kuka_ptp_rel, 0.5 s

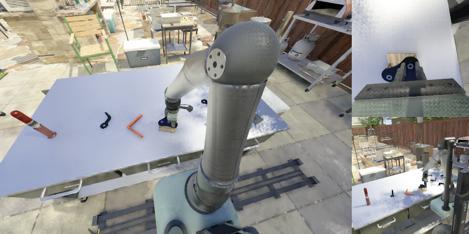R joints 10 13 19 129 -7 39 -56, 406 51 76, -1 0 -100, -94 34 1, 25. Torso joints 406. Base. Head -13 52. Camera 6 133 651, 60 -14 -78, -23 -97 0

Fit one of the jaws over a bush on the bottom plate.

PTP_REL {A1 0.55, A2 -2.17, A3 0.44, A4 -0.91, A5 1.37, A6 2.93, A7 -1.23}
